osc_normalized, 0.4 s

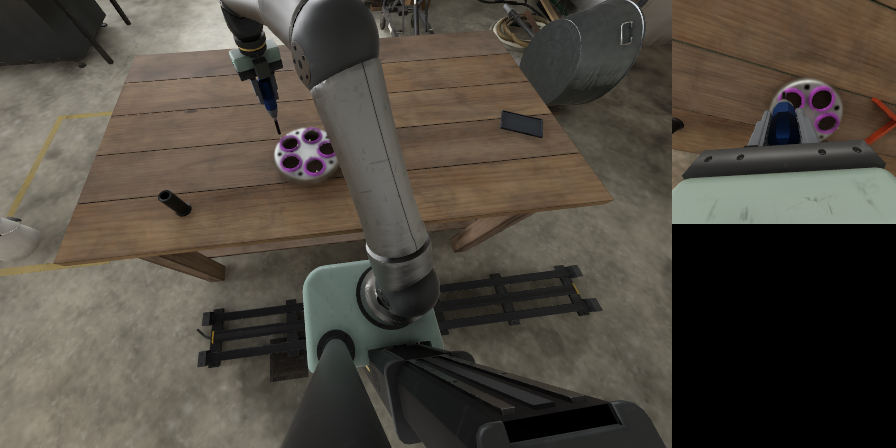R 600 256 195, 0 -1 -100, 35 -94 1, 33. Base. Camera -9 142 630, 40 -5 -91, -13 -99 0

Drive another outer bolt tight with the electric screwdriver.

[-0.018, 0.003, -0.020, 0.000, 0.000, 0.000, 0.58, 0.000, 0.000, 0.000]
